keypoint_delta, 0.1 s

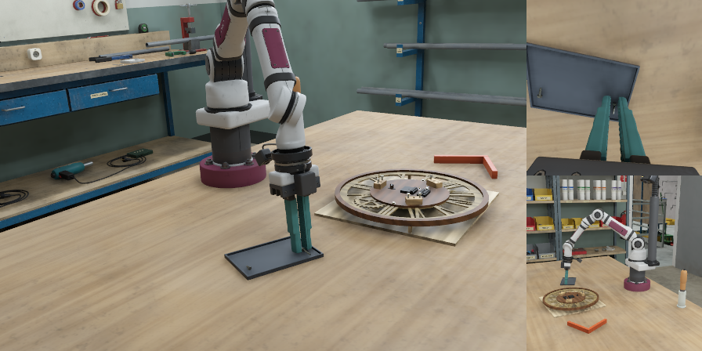R 43 413 846, 6 99 -8, 83 0 55, 11. Camera 428, -2 31 95, 100 6 0

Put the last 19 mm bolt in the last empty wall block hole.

R500501500509500507491500494
